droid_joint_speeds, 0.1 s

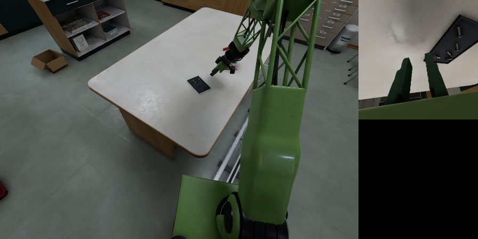R joints -2 46 104 56 34 58, 893 133 54, 14 47 -87, -96 27 -1, 26. Torso joints 574. Base. Head 10 55. Camera 11 207 724, 57 10 -82, 17 -98 0

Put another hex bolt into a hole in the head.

[-0.24, -0.08, 0.09, -1.11, -0.21, 0.84, 0.75, 0.000, 0.000, 0.000, 0.00, 0.00, 0.00]
